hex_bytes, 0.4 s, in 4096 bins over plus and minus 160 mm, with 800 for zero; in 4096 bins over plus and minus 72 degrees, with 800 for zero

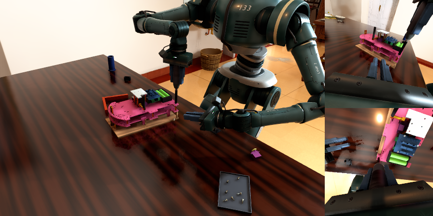R 61 443 973, -1 100 -1, -85 0 52, 31. L 100 533 835, -83 22 51, 52 0 85, 10. Base. Camera 634, 0 51 86, 100 0 0

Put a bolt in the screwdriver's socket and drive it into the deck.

800800800800800800FF6800800800800800800E8E800800800
